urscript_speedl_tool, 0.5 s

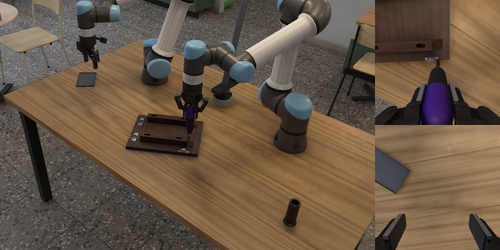R -436 915 1755, 0 100 1, 64 0 -77, 85. L 46 890 1308, -1 100 -1, 98 1 -17, 31. Camera 1866, 2 59 81, 100 -4 0

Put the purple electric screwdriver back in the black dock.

speedl(in_tool([0.000, 0.000, 0.000, 0.00, 0.00, 0.00]), a=5) # right
rq_move(0) # right
speedl(in_tool([-0.069, 0.109, -0.084, 0.00, 0.00, 0.00]), a=5) # left
rq_move(192) # left
